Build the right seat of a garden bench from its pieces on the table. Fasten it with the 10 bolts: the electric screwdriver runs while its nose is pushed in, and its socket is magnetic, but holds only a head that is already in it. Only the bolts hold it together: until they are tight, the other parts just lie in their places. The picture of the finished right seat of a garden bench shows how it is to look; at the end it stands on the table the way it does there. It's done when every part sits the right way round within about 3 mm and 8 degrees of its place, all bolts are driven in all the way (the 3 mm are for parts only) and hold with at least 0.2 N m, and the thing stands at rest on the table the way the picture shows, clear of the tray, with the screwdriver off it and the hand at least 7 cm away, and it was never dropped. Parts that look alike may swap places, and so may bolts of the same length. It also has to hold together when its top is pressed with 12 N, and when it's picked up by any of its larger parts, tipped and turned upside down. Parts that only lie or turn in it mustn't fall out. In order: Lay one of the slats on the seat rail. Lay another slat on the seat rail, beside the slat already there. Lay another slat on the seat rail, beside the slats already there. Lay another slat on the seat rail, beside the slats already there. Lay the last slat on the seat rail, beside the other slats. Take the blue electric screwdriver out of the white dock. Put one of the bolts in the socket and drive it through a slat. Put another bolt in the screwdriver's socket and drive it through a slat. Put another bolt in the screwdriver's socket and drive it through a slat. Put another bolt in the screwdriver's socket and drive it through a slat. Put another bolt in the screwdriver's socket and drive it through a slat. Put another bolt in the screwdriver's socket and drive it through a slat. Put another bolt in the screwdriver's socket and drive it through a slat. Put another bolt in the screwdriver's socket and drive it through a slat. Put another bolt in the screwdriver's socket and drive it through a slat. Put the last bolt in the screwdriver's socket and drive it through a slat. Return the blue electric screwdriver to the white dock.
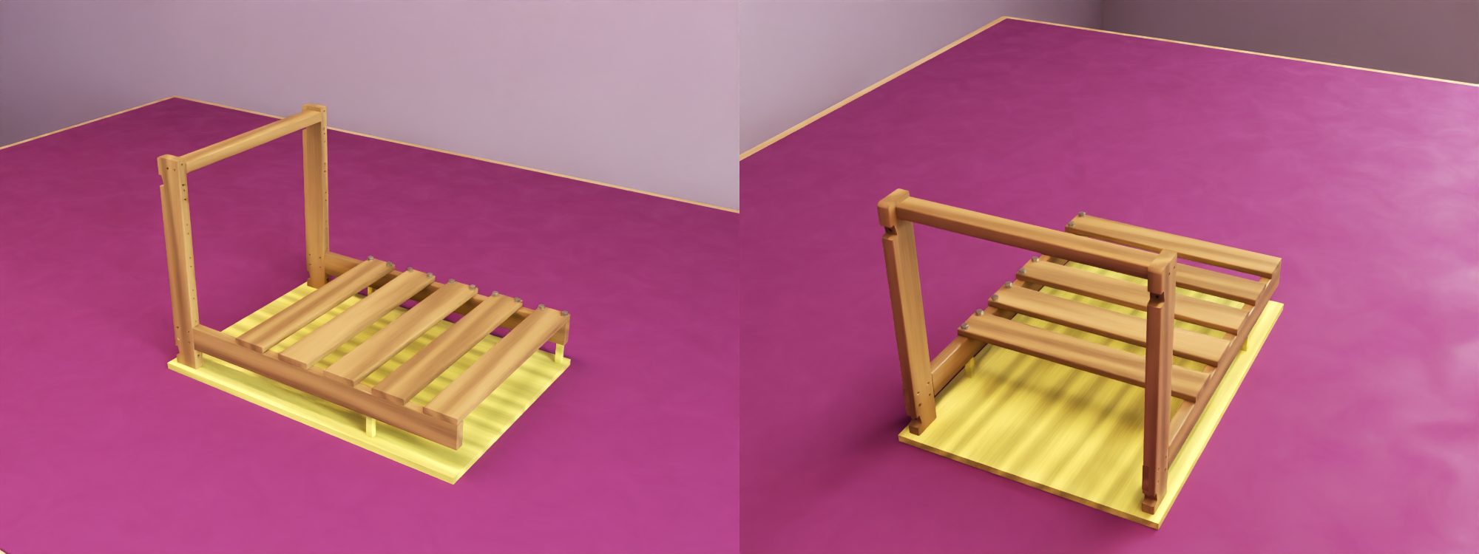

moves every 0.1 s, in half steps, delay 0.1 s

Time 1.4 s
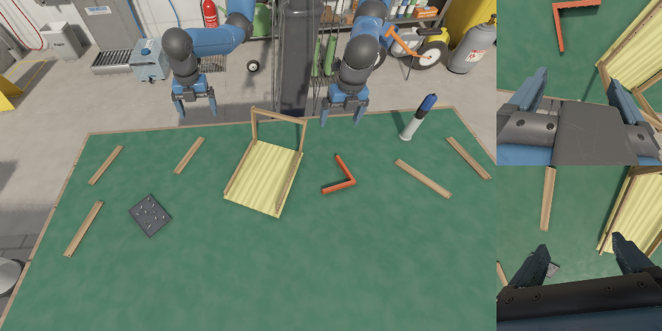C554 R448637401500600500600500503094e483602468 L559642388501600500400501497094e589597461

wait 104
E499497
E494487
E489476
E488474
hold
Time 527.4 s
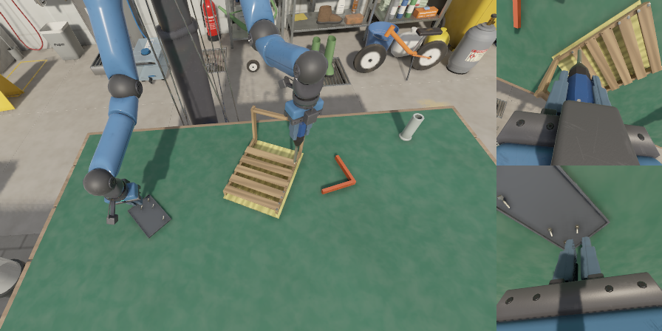C554 R384694353496597524402501482011e390618417 L527645380499600501408500460034e503603454

hold
hold
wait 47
R500504500503500502503 L501502503
R500512500510500504500 L502510504
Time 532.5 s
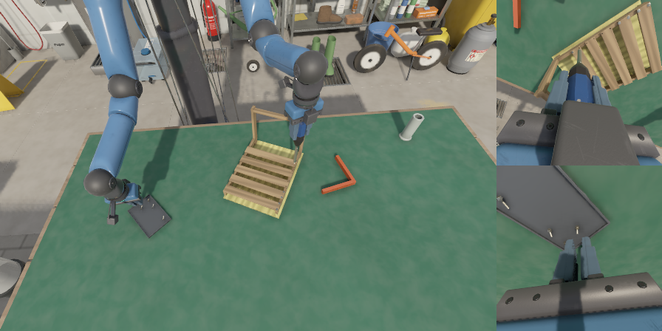C554 R384694353496597524402501482011e390618417 L527645381499600501408500460034e503603454

R500516500513498501500 L502514504
R500518500513498501497 L501512503
R502518501510500504500 L499510502
R500514504503500502500 L500508500
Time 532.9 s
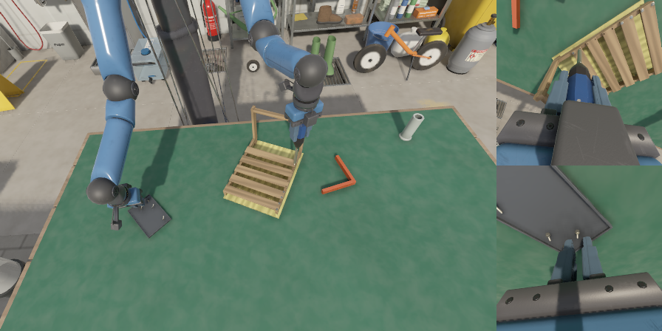C554 R384697353495594533402501481014e390614409 L528648381499600501408500460034e503604455

R499508506 L500504500
R500504504
R500500500500500500497
hold
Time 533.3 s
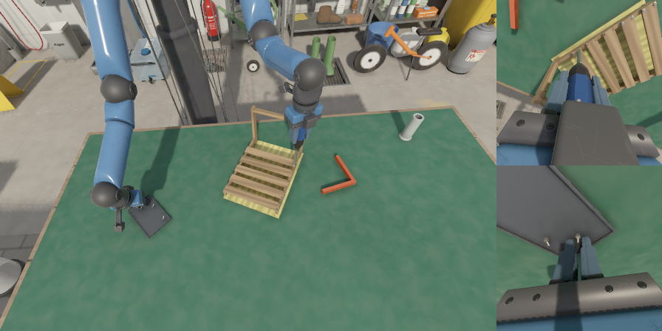C554 R384700354494594534402500482012e390613407 L528649381499600501408500460034e503604455

R499500502500500500497
R499500502
hold
L499498502
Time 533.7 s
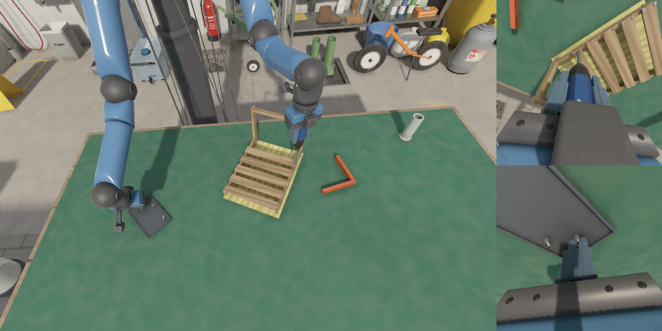C554 R384700353494594534402500482002e390613407 L528649381499600501408500460034e503604455

R500500500496500500500
R503500499488500497500
R504502500477500495500
R507502500465500492500
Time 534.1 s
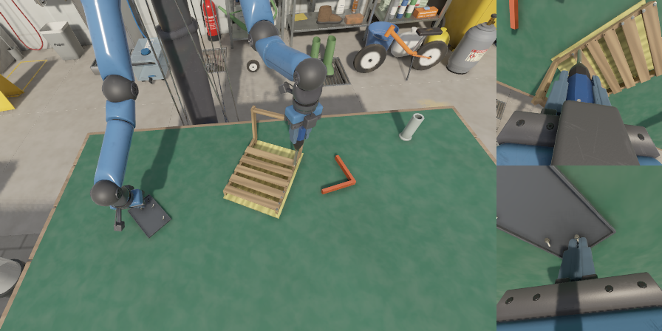C554 R384700353495595530402500481002e390615410 L528650381499600501408500460034e503604455

R508502498460500492500
R508500495466500494500
R507502493479500496500
R505506489
